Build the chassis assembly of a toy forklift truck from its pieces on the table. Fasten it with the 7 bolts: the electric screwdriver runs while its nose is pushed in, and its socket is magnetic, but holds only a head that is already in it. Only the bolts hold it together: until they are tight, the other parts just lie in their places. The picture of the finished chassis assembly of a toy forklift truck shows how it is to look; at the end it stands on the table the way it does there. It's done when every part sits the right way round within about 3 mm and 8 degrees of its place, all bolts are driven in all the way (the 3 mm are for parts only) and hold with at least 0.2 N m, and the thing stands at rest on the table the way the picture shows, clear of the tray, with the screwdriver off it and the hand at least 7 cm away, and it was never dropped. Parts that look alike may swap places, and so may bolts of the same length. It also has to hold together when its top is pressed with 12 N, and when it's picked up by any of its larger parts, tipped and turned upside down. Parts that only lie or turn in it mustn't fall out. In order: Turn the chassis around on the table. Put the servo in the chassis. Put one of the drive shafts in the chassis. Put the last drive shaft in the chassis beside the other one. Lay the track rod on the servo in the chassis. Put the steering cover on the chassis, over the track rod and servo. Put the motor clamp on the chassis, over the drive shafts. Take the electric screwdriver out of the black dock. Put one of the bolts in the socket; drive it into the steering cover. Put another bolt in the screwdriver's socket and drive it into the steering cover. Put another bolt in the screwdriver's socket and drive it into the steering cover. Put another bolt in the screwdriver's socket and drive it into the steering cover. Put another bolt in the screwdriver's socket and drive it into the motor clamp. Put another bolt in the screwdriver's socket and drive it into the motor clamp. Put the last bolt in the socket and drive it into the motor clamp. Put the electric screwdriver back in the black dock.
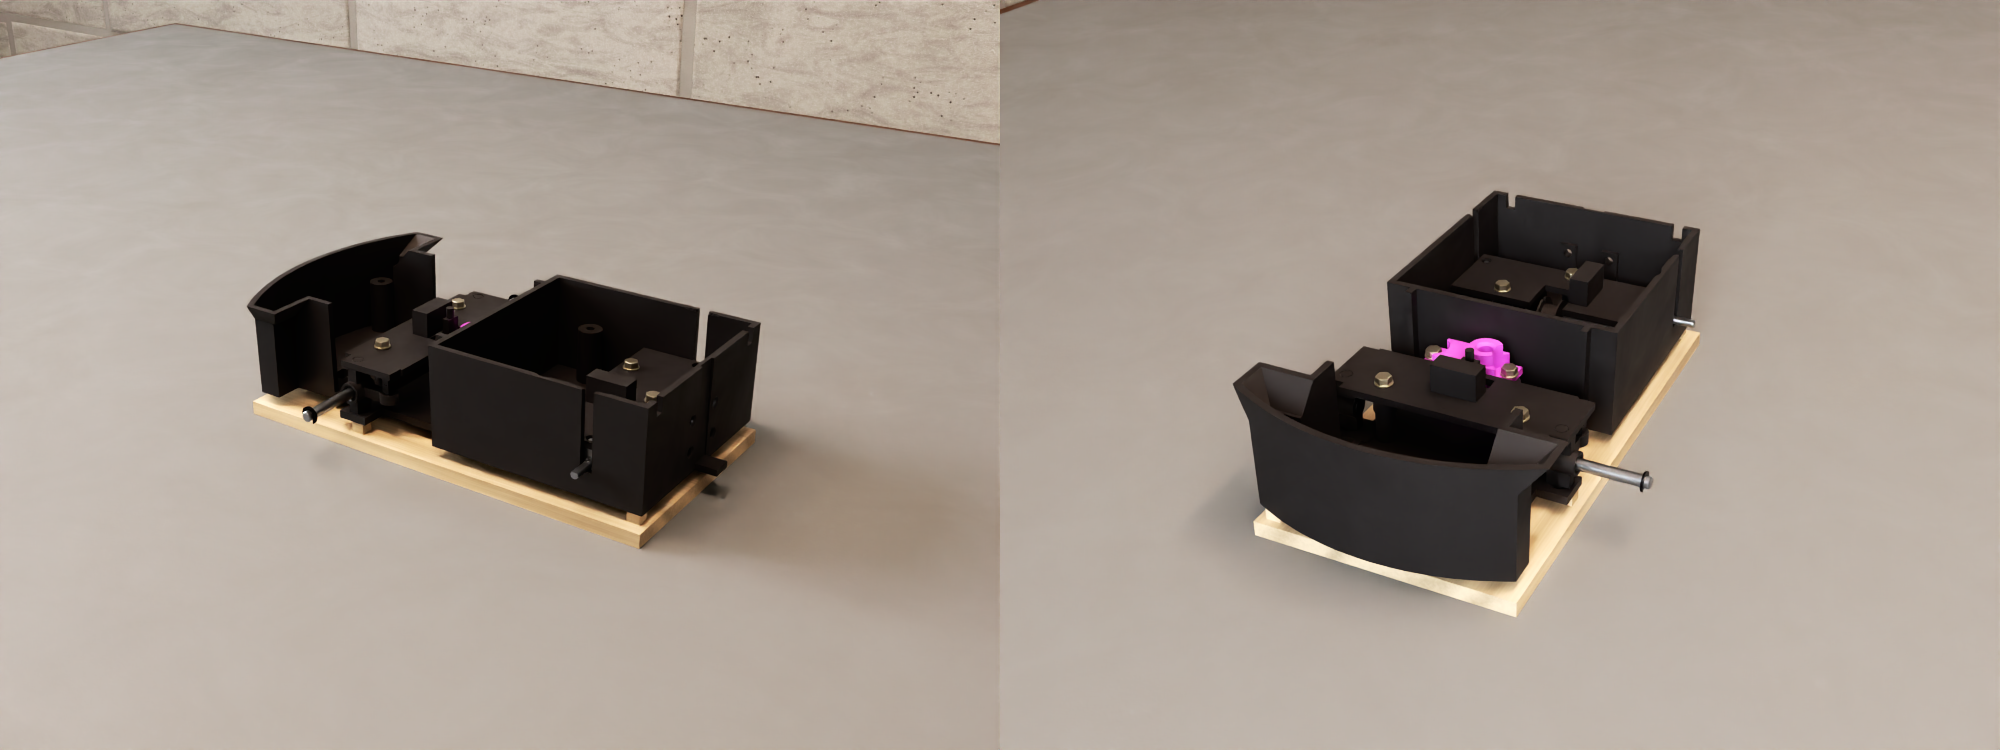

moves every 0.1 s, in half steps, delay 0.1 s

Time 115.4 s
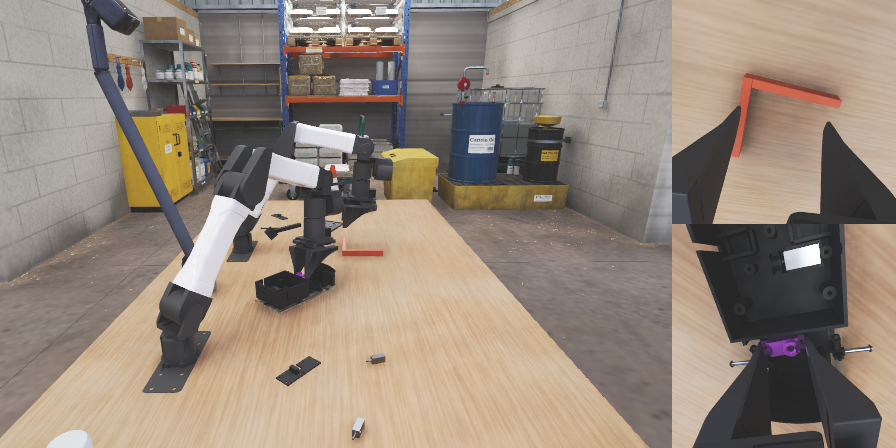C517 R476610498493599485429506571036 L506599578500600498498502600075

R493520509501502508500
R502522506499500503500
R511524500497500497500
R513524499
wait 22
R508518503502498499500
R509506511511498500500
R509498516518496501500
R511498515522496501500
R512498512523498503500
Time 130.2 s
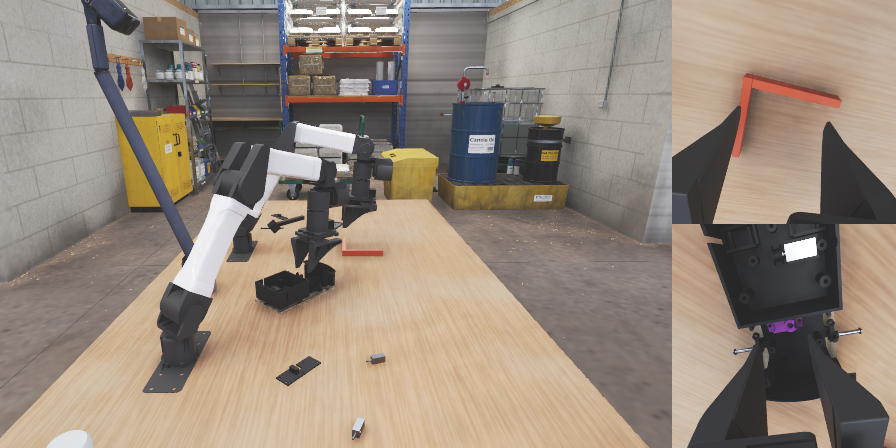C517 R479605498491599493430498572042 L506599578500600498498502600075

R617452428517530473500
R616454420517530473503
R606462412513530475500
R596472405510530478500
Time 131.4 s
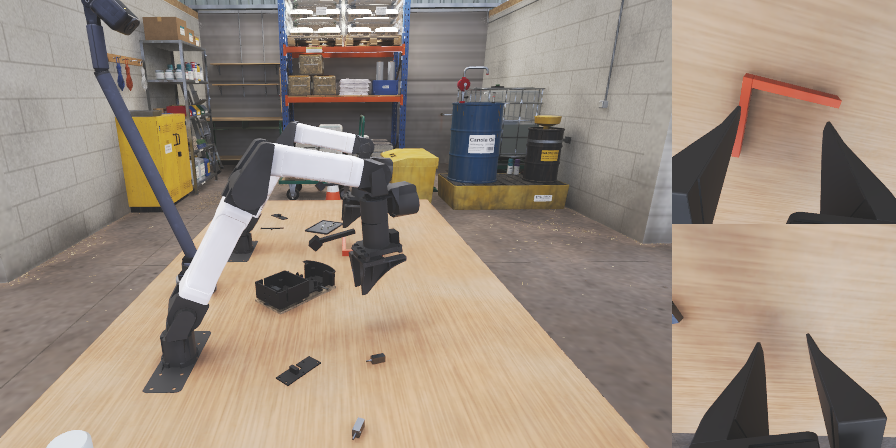C517 R515601459507600504474498597040 L506599578500600498498502600075

R557500374500530474500
R547502371498528475500
R536504374496528476500
R525502385496524480500
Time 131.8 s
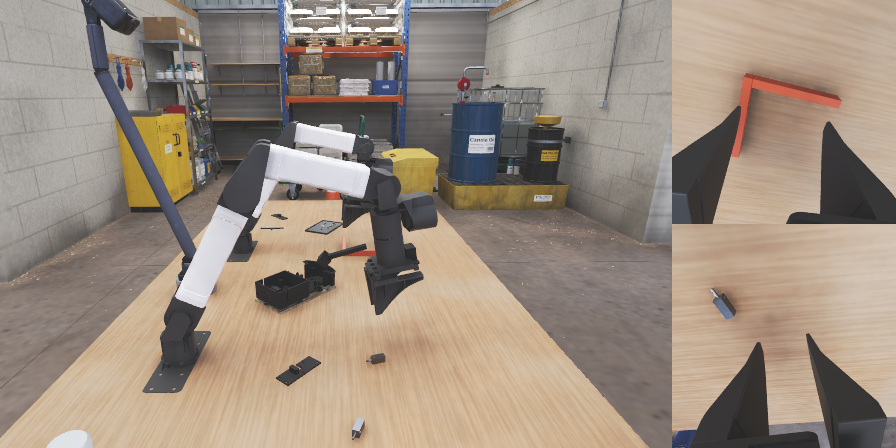C517 R521604441514599503492498600040 L506599578500600498498502600075

R516500404495520483500
R513496429496514484500
R510490457
hold
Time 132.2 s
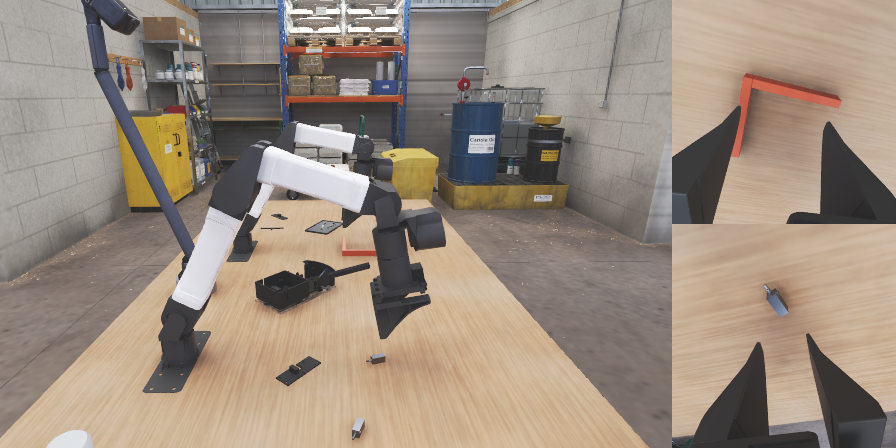C517 R522607425517599500506499600040 L506599578500600498498502600075

hold
hold
hold
hold
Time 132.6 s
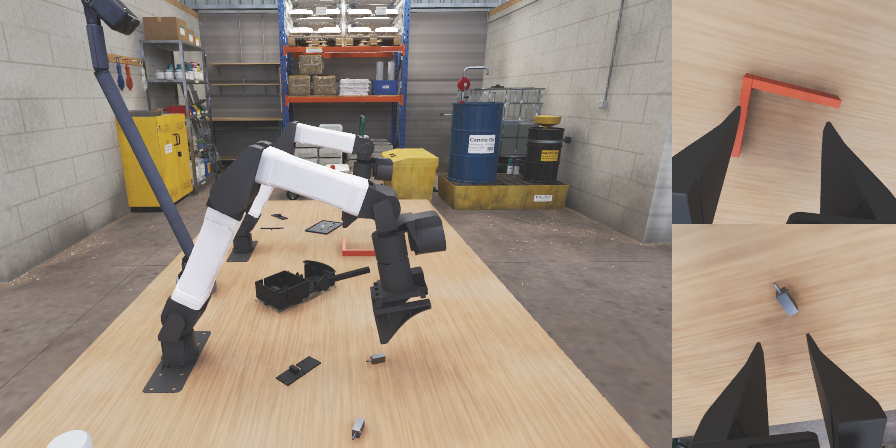C517 R523607425518598500506499600040 L506599578500600498498502600075

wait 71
R499480494491514493500
R486476497484540498500
R477472503478564499500
R472470510474582496510
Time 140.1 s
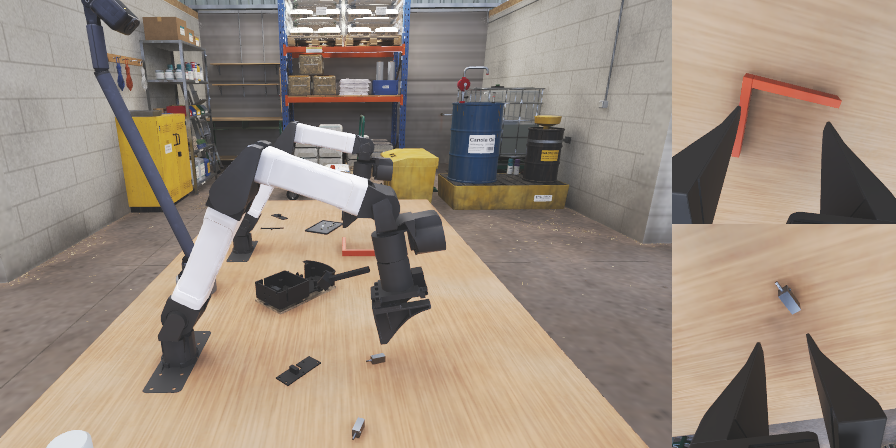C517 R523607424518598495516502599040 L506599578500600498498502600075

R472470516471592488500
R478476516468596481500
R489484511469600472500
R504492505468600461500
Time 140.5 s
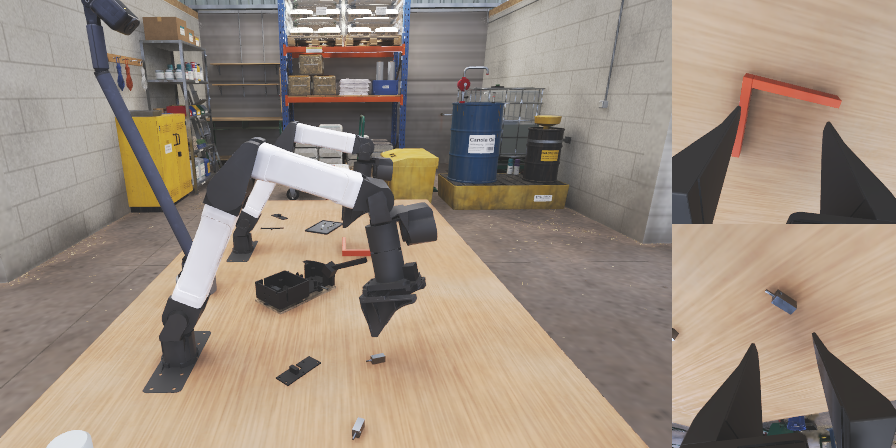C517 R521606428518596477551511585050 L506599578500600498498502600075

R511498500470598454500
R517500495470596445500
R522506495471588441500
R519514494472578440500
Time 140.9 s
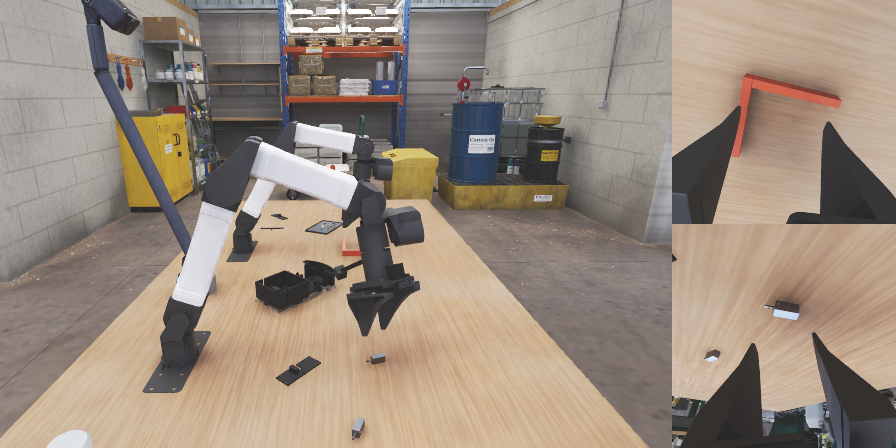C517 R519609429516590460579513561050 L506599578500600498498502600075

R514518496476564447500
R510516498479548457500
R512504497485534465500
hold
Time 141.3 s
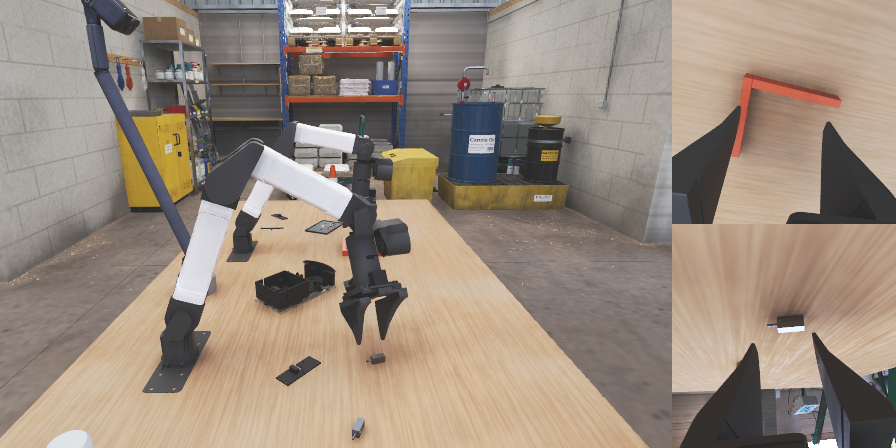C517 R518614430517582446593505537050 L506599578500600498498502600075

hold
R514486496
hold
hold
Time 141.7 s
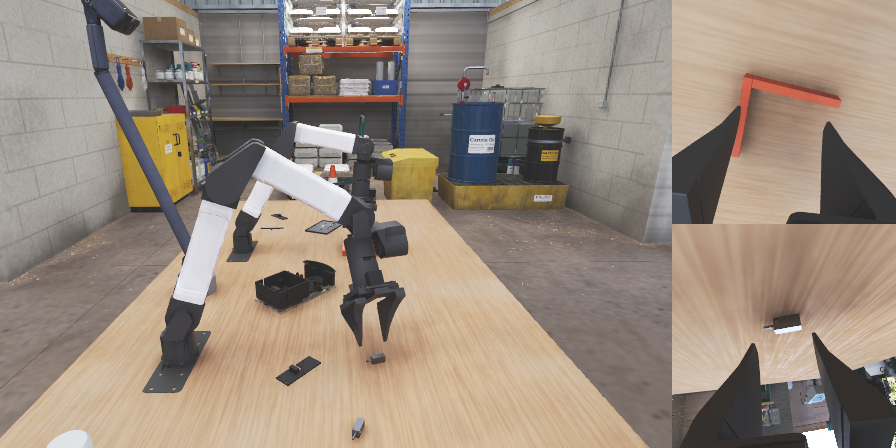C517 R519615429518580443595500530050 L506599578500600498498502600075

hold
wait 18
R510494498498500490500
R512514493500498496500
R513534486503496501500
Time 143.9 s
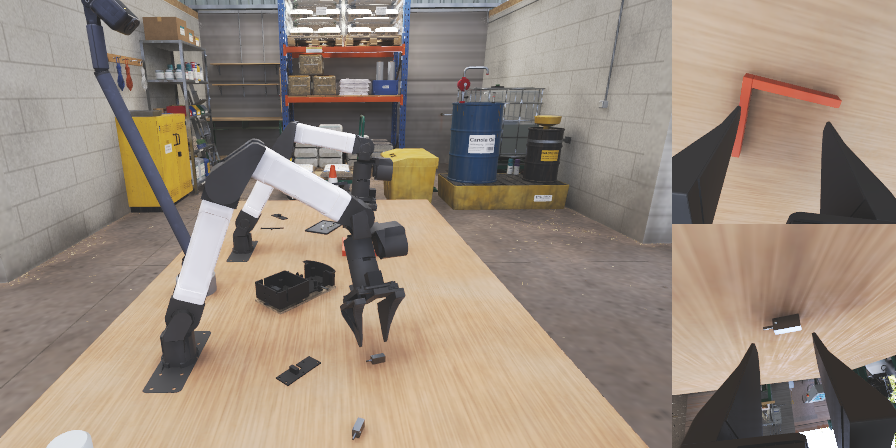C517 R519615429519580442595499530050 L506599578500600498498502600075

R511546480502496504500
R508554477502498506500
R501558476
R494554481504498509500
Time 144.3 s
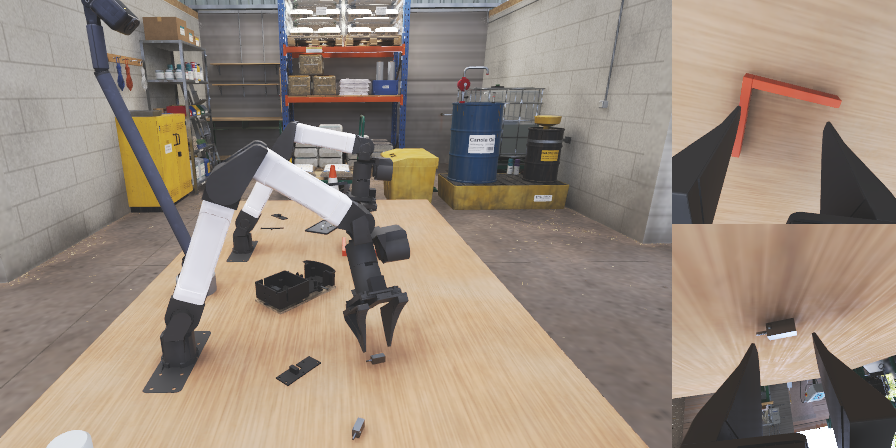C517 R520619426519579442595499530050 L506599578500600498498502600075

R495542489503498507500
R498532494
hold
hold
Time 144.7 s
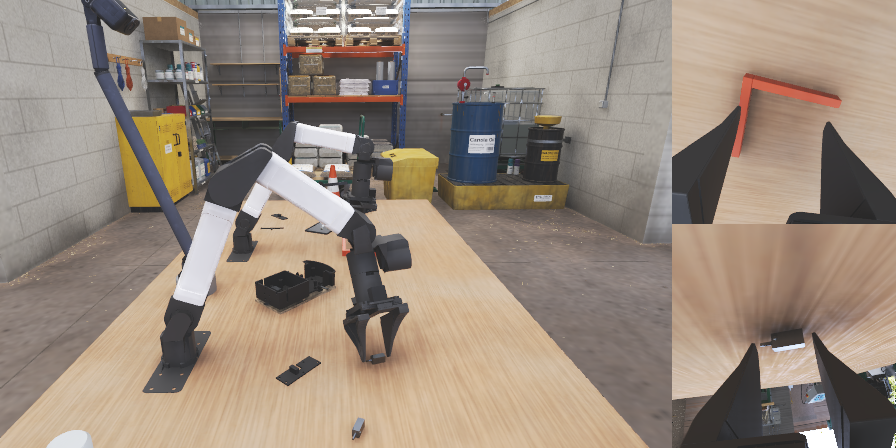C517 R520621425518580442595500530050 L506599578500600498498502600075

R495526498
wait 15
R493520499
R491510499
R488502498505500507500
R486502497506500508500
R485502495
R482504494505498511500
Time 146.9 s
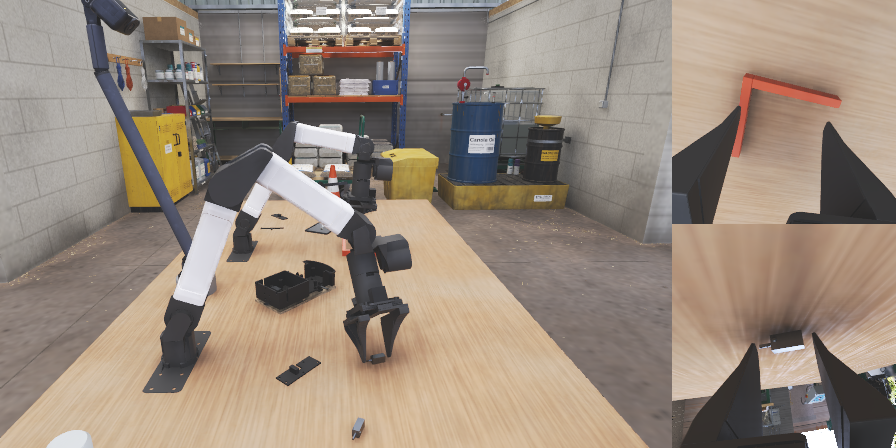C517 R520621425518580443595500530050 L506599578500600498498502600075

R485502495504498509500
R495500498502500504500
R503500501502500499500
R504498500501502497500
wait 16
R504498500501500497497
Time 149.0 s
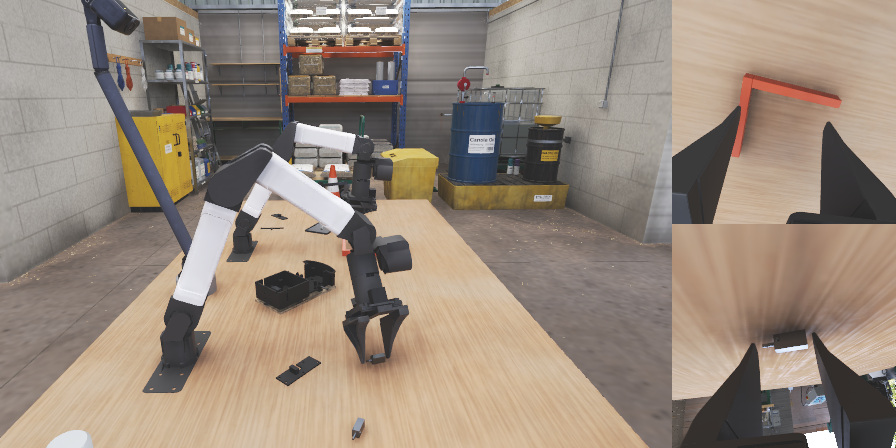C517 R520621424517580443595501530050 L506599578500600498498502600075

R502498499
R502498499499500498497
R500498500
R500498500499502498497
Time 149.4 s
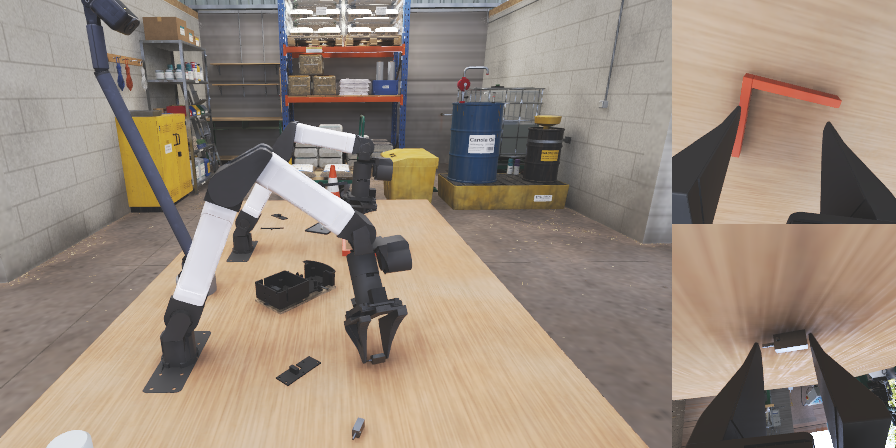C517 R520621424517580443595501530044 L506599578500600498498502600075

hold
R501498497499502498497
hold
R499498498500502500497
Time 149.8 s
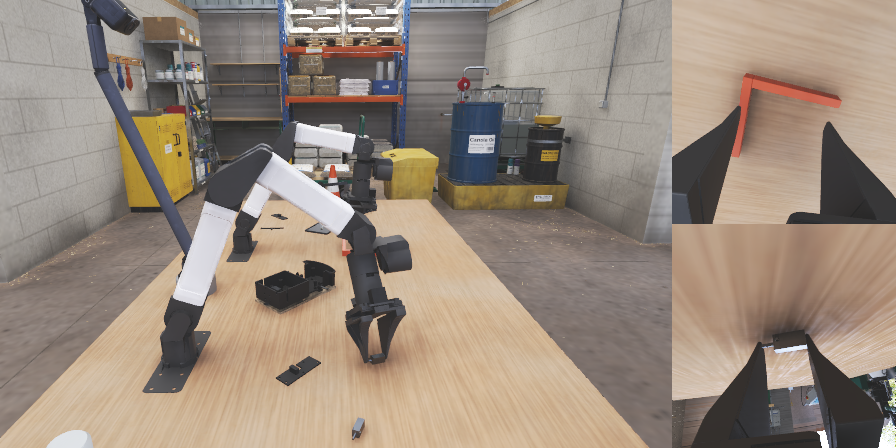C517 R520621424518580443595501530038 L506599578500600498498502600075

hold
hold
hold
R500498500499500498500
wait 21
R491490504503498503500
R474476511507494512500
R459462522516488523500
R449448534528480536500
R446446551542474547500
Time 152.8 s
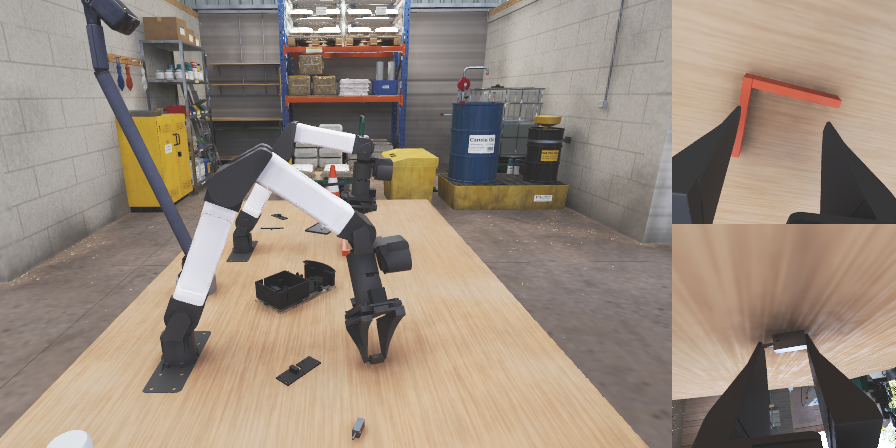C517 R518621425515582444595505532037 L506599578500600498498502600075

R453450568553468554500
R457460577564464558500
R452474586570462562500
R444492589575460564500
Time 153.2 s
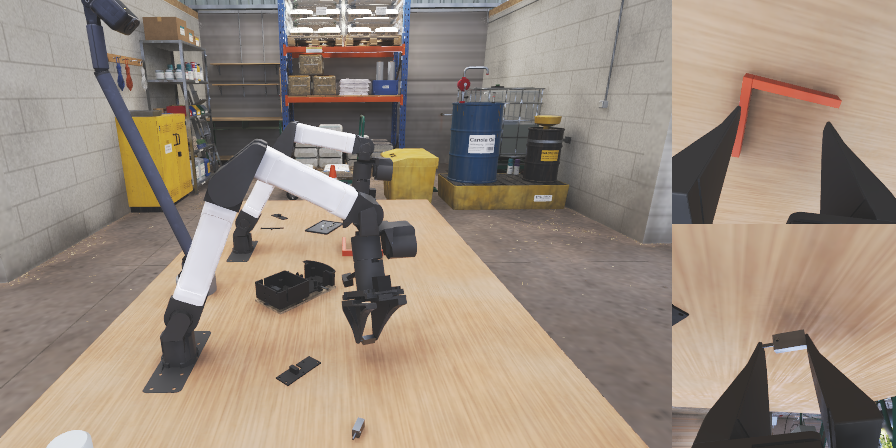C517 R516612433506593464588512545037 L506599578500600498498502600075

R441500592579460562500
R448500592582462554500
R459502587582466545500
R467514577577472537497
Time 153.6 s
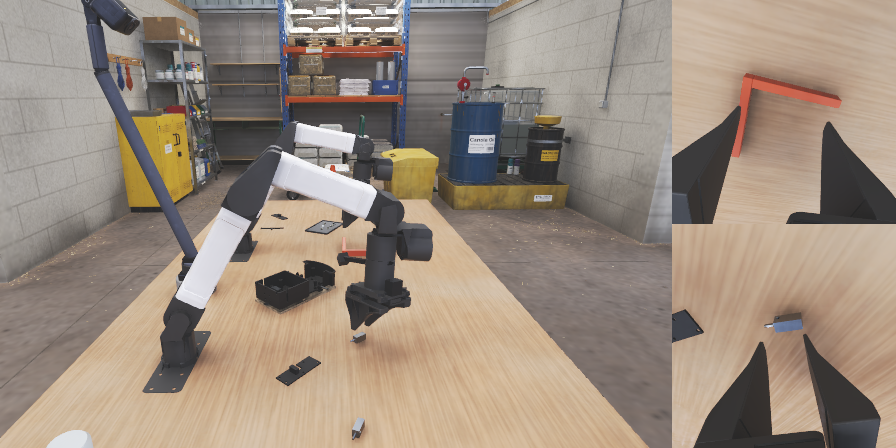C517 R512613443488599490577515562035 L506599578500600498498502600075

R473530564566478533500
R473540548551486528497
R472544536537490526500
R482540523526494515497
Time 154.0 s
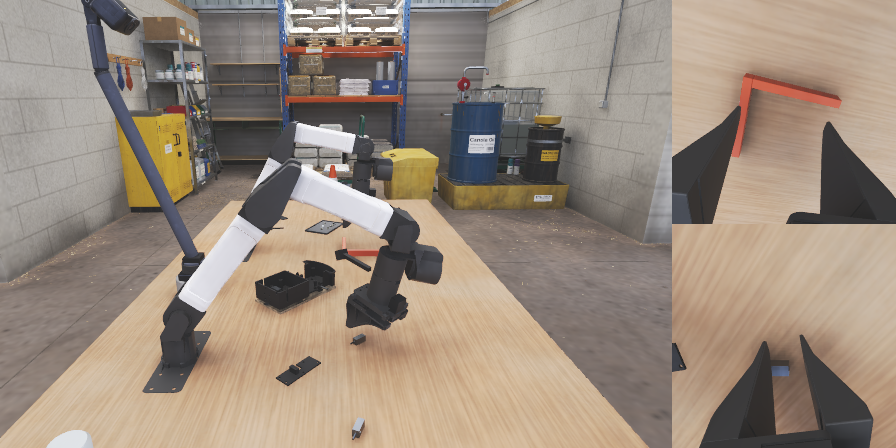C517 R508617452473595517568506573029 L506599578500600498498502600075

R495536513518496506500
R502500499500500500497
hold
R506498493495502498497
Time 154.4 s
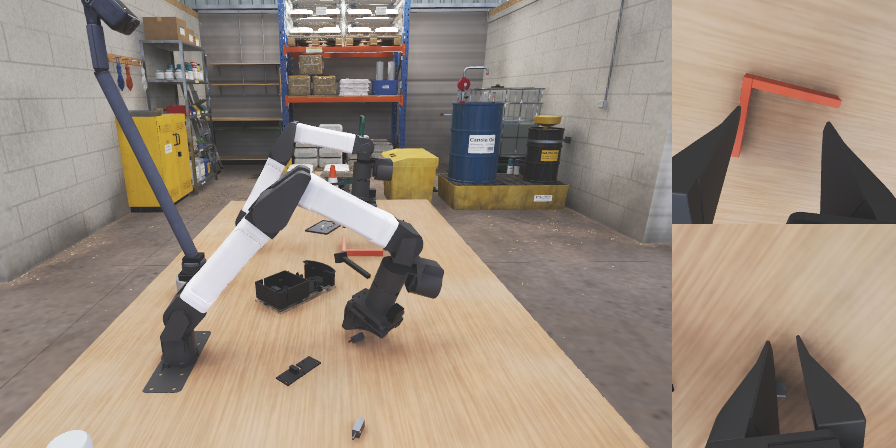C517 R506619455468592524566503575023 L506599578500600498498502600075

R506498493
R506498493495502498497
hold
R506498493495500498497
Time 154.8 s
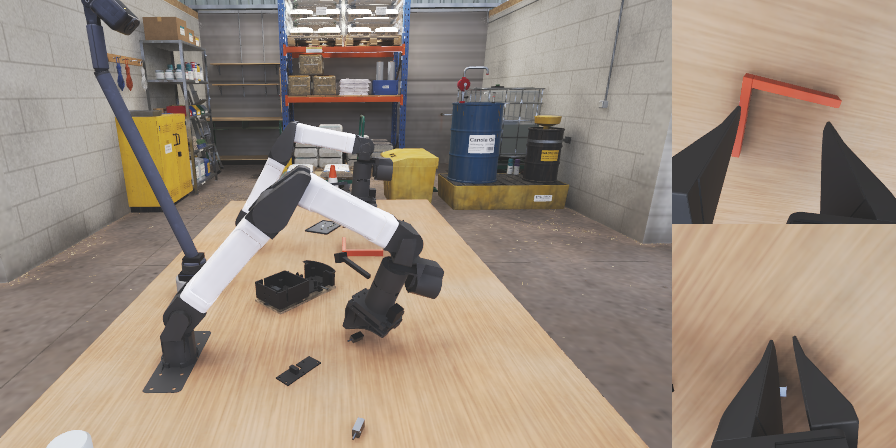C517 R506618455468592524566504575017 L506599578500600498498502600075

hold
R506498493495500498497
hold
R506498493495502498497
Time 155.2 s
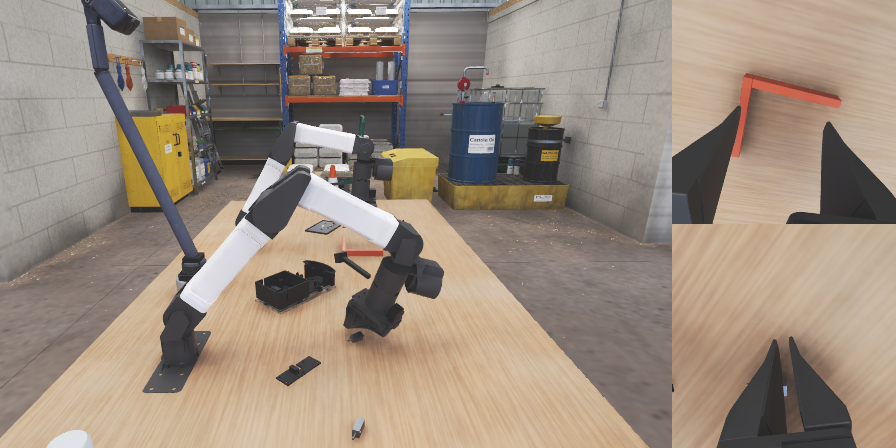C517 R506618455468592524566504575011 L506599578500600498498502600075

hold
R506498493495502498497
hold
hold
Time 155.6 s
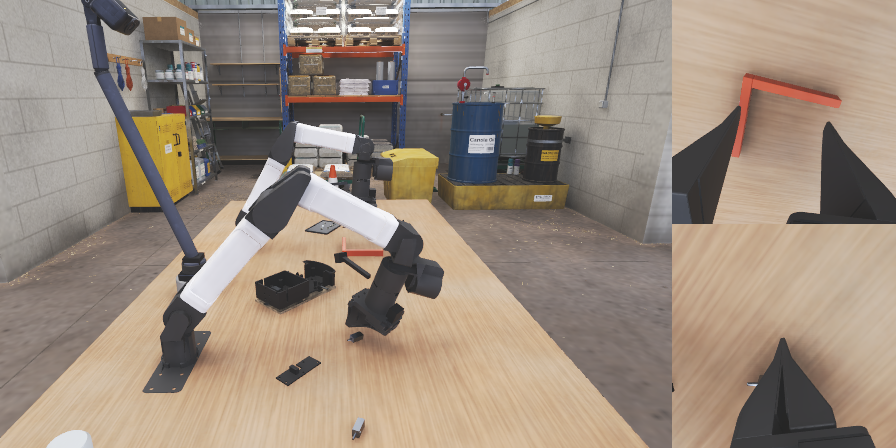C517 R506618455468592524566504575000 L506599578500600498498502600075

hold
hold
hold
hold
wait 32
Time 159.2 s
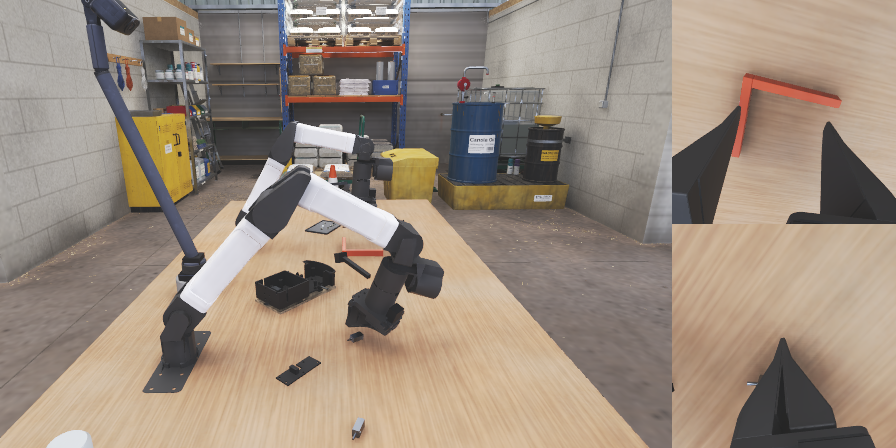C517 R506618455468592524566504575000 L506599578500600498498502600075

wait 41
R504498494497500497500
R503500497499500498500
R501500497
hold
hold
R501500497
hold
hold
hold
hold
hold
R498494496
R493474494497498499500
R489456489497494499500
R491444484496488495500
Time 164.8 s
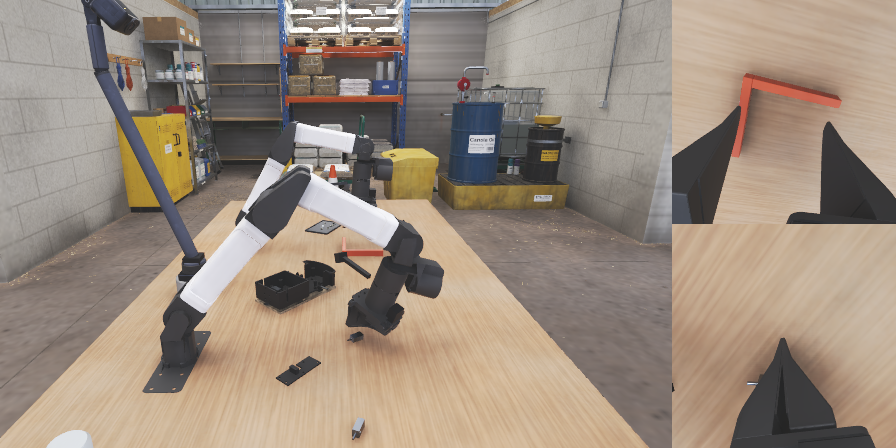C517 R506618455468592524566504575000 L506599578500600498498502600075

R498436479495480489500
R508434477497466477500
R518438477497454468529
R528452475498442460500
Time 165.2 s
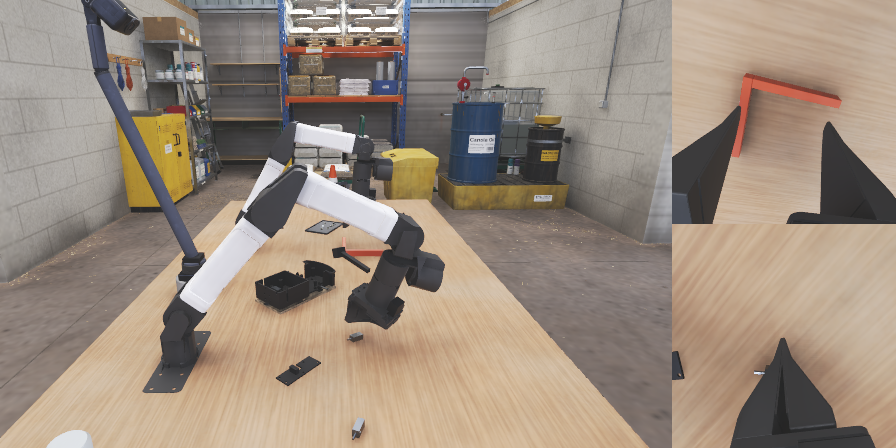C517 R507613453469593521559502581004 L506599578500600498498502600075

R538466473496432454536
R540472472493426453500
R548474469492422451500
R556470468490420450500
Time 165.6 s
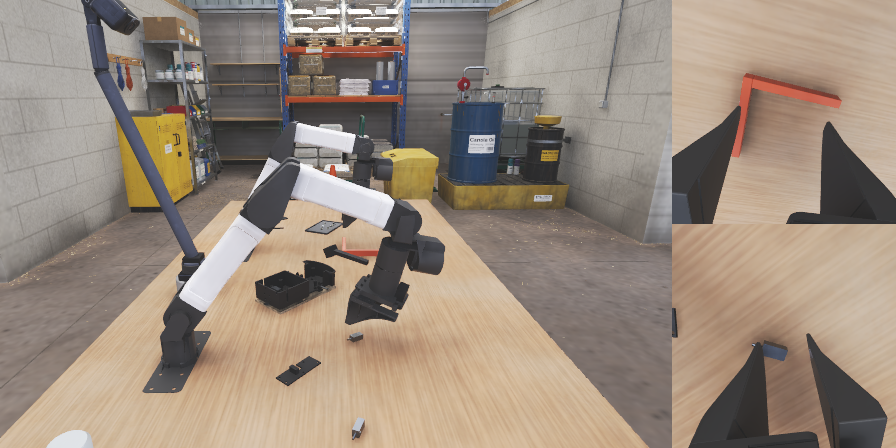C517 R508612451476596514538496592040 L506599578500600498498502600075

R559464466489420448500
R560458468488422451500
R556456474488430455500
R550456479488442462500
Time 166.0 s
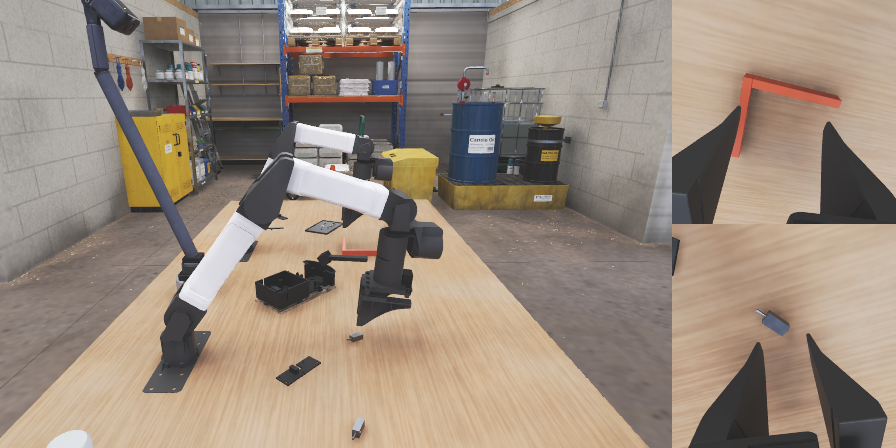C517 R513610447490599505502495600040 L506599578500600498498502600075

R543458484490456467500
hold
hold
hold
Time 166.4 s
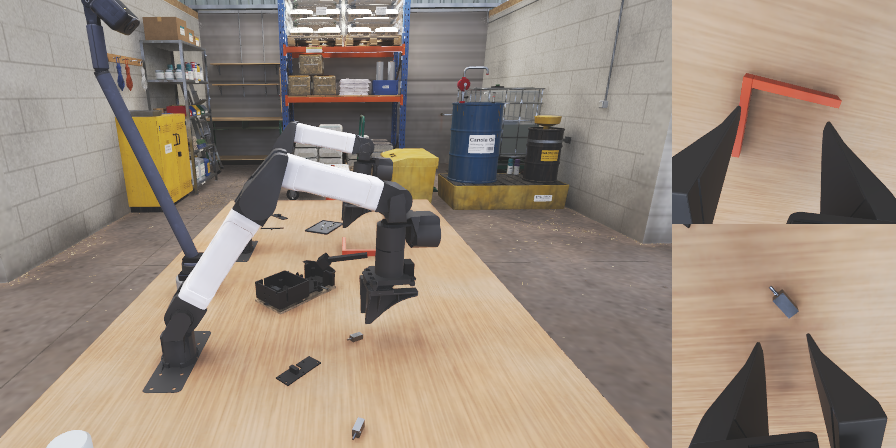C517 R516608445496600501487498599040 L506599578500600498498502600075

hold
hold
hold
hold
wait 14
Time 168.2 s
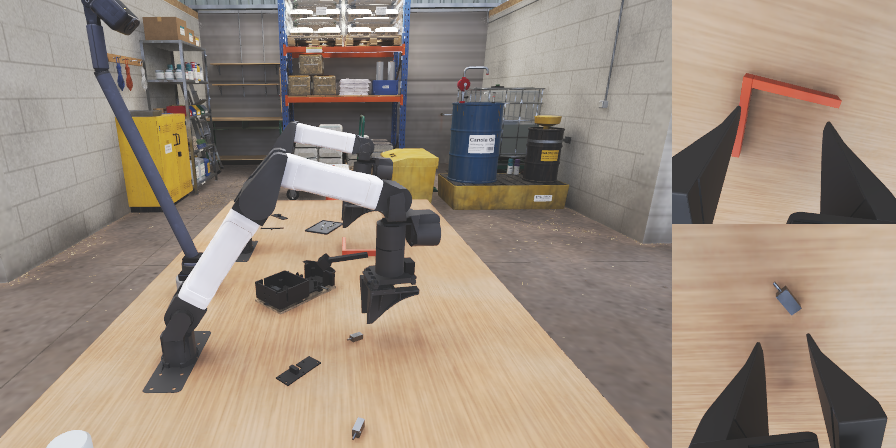C517 R516608445497600501485499599040 L506599578500600498498502600075

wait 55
R513472501500506489500
R498474505503528497500
R485474506504550505500
R475474508504570509500
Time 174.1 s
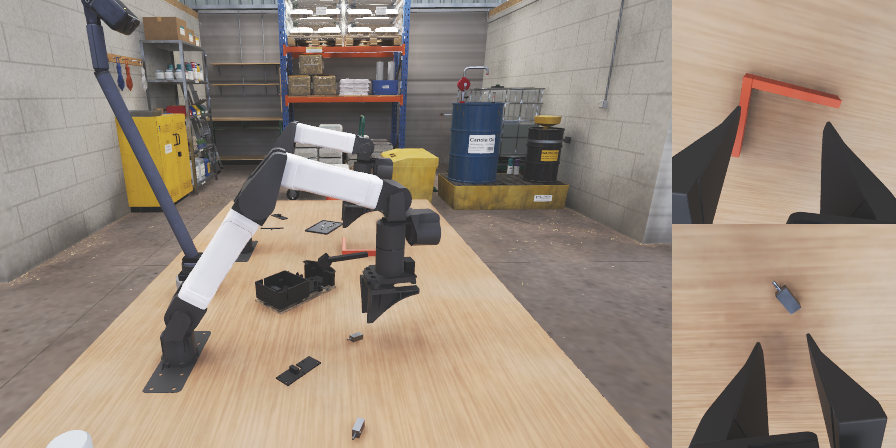C517 R516608445497600501486499599040 L506599578500600498498502600075

R471474508503580512506
R472476505504588514500
R473480507504592514504
R475484508502594514500
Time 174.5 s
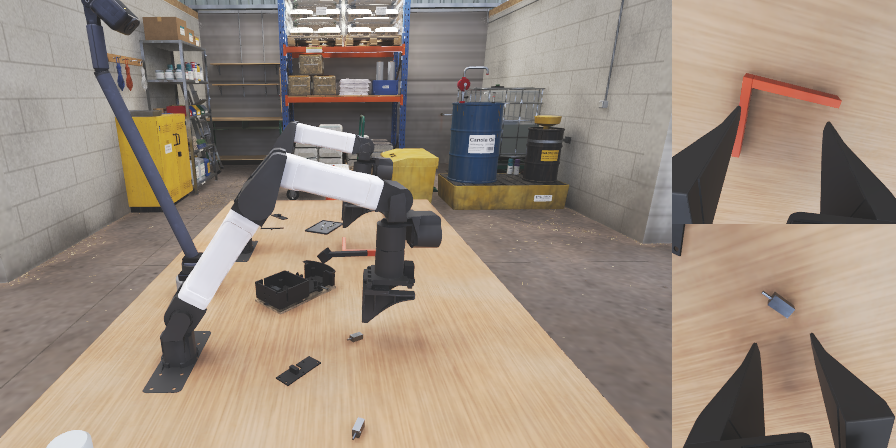C517 R514608445494600502515499599046 L506599578500600498498502600075

R484488509503594512500
R498492512502592506500
R508496508502588504500
R508500503501582502500
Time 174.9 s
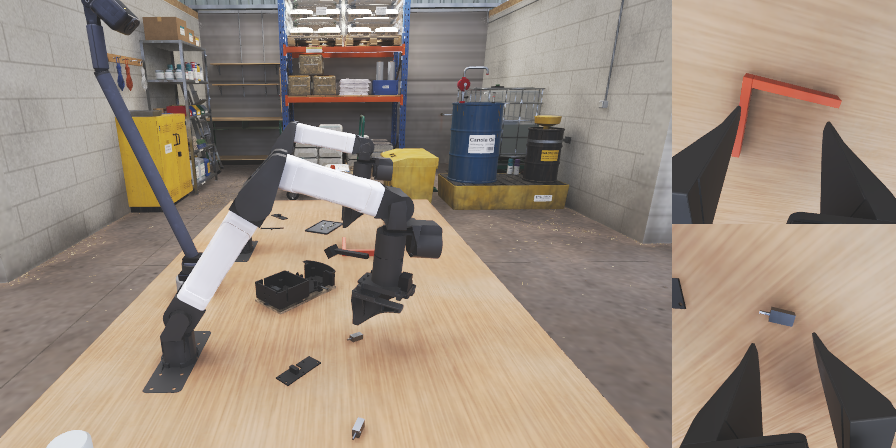C517 R512609445488599504552502585050 L506599578500600498498502600075

R509504501501572502500
R506504499503558501500
R509498501502544499500
hold
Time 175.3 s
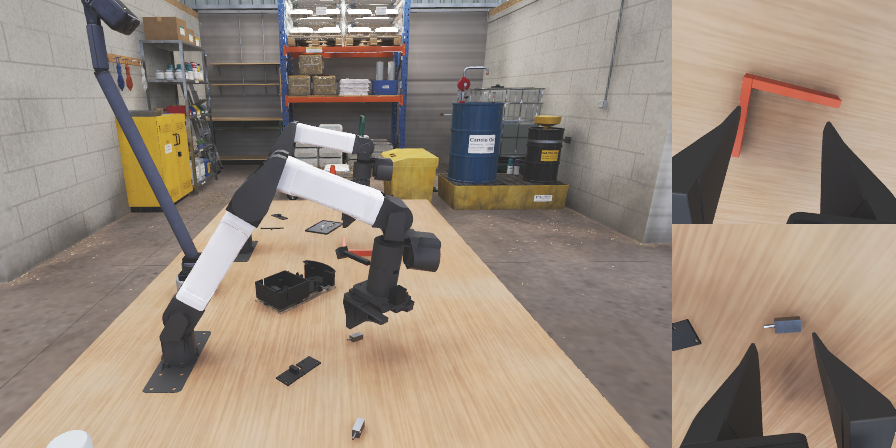C517 R511612444484598506576508565050 L506599578500600498498502600075

hold
hold
R510486504
hold
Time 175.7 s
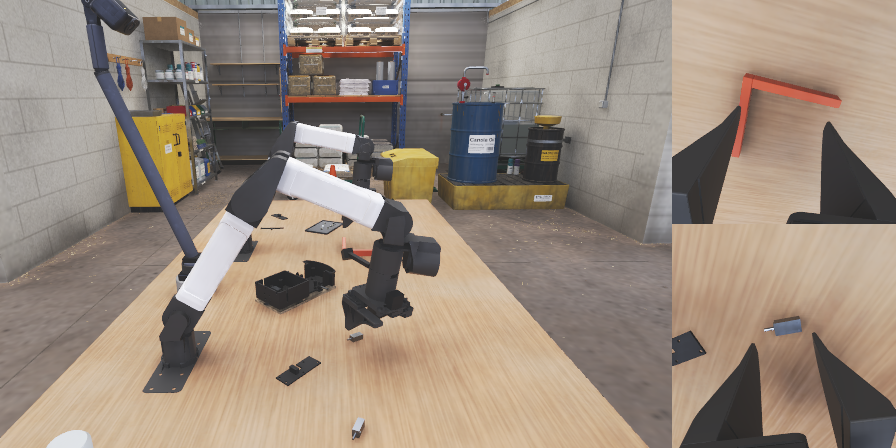C517 R511613444483598507582510557050 L506599578500600498498502600075

hold
R508486503505506491500
hold
hold
hold
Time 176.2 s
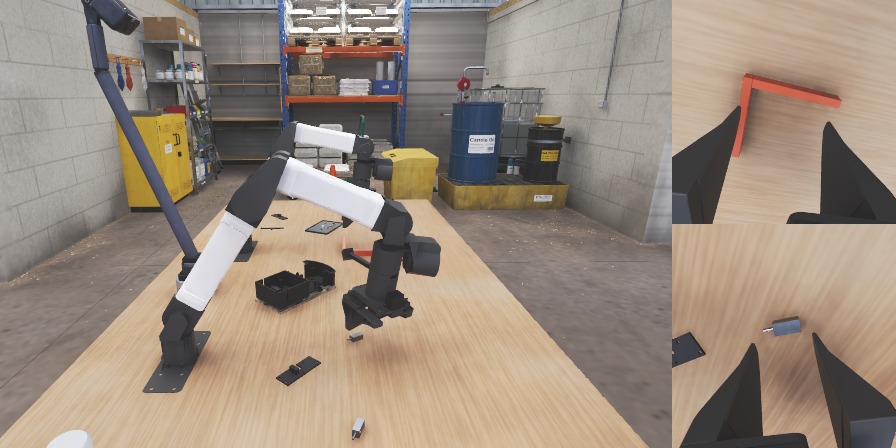C517 R511613445483598507582510556050 L506599578500600498498502600075

hold
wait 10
R510492502503502488500
R510506502501496487500
R507518506501494487500
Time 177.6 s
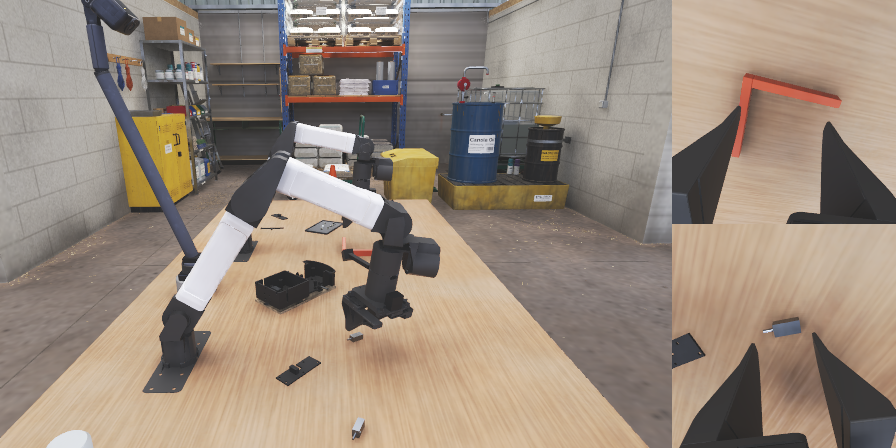C517 R511614445484598507582509556050 L506599578500600498498502600075

R504526509501492491500
R499530509502492495500
R497534508502494499500
R495532509
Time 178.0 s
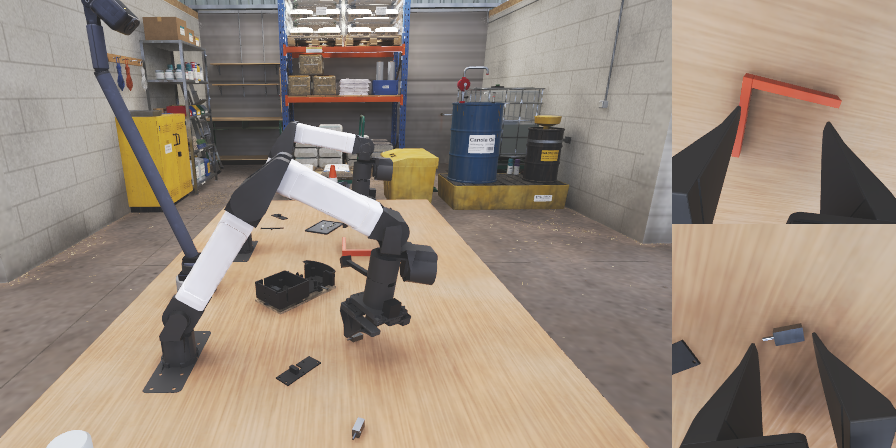C517 R510618445484598507581509557050 L506599578500600498498502600075

R497526508501494502500
hold
hold
hold
hold
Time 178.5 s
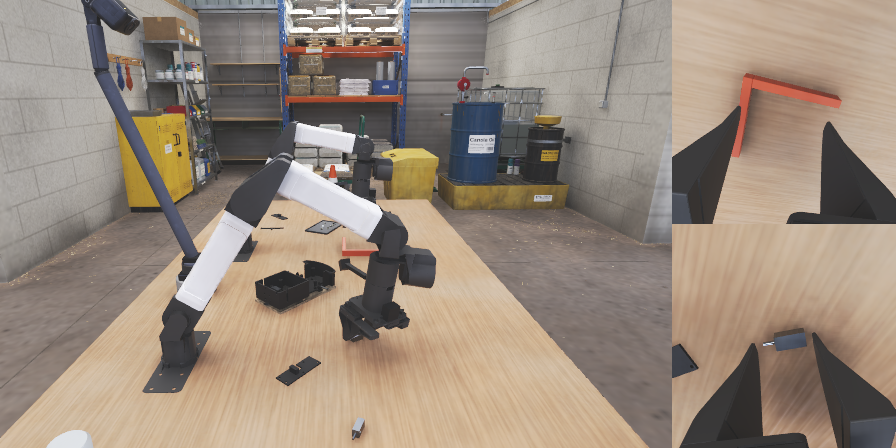C517 R510619445483598507581510558050 L506599578500600498498502600075

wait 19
R501518506501496502500
R499518503500498504500
R497520499501500506500
R496522500499500507500
R496526500
R496526500499500507500
R496526502
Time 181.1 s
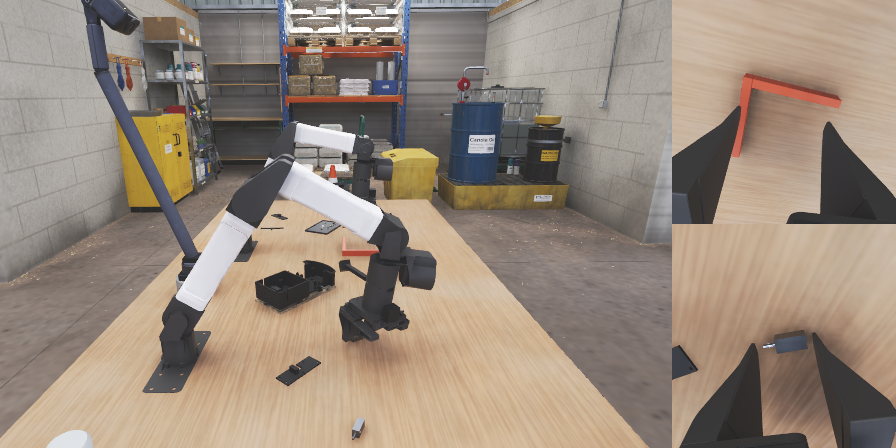C517 R509620445482598507581511558050 L506599578500600498498502600075

hold
hold
R498520501500500504500
hold
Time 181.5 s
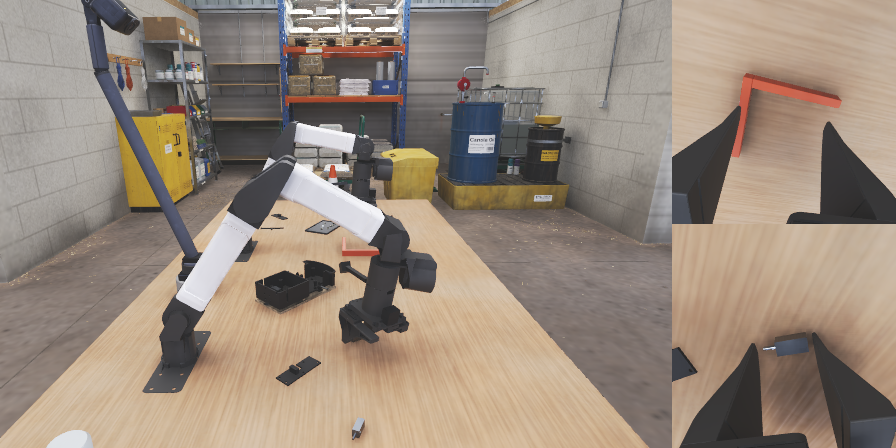C517 R509621445481598507581512557050 L506599578500600498498502600075

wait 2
R498516501500500504497
R500508500500500500500
R501502502499500498500
R503500501499500498497
hold
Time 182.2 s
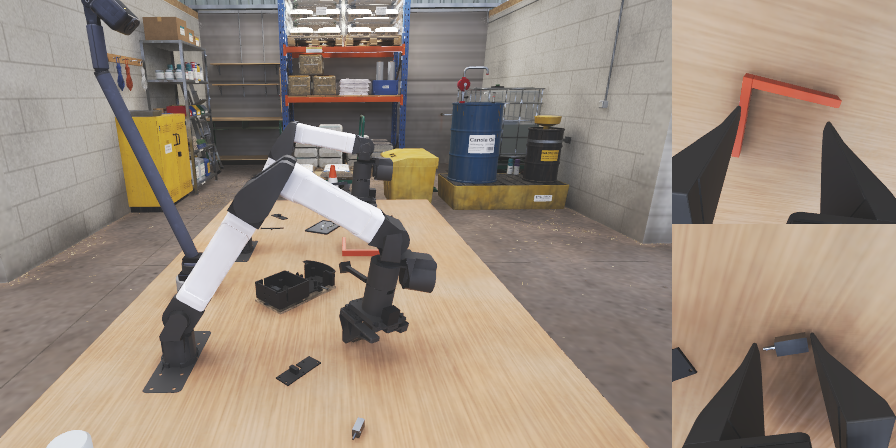C517 R509621445481598507581511557047 L506599578500600498498502600075

R502500499499500498497
hold
R503502501499500498497
hold
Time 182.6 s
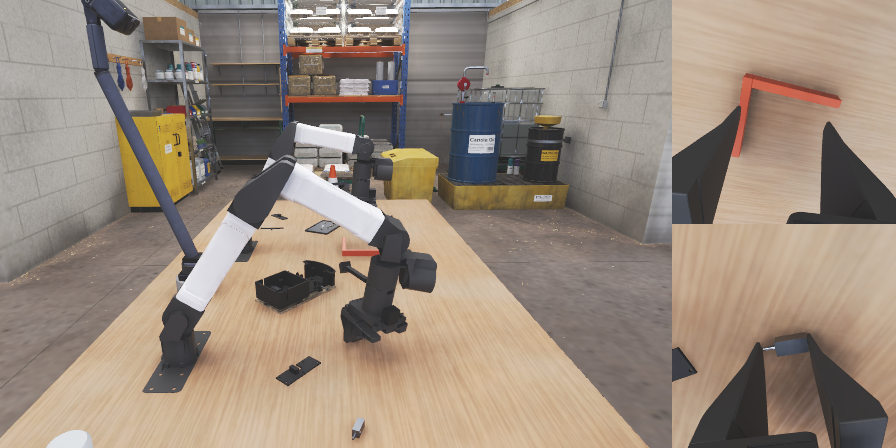C517 R509621445481598507581511557041 L506599578500600498498502600075

R501502502499500498497
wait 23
L501498502
hold
hold
hold
hold
hold
hold
hold
hold
hold
hold
R501494502503498497500 L512498493496506491500
R503474507508496492500 L540498472487524475500
R517454519515490483500 L568502450478542457500
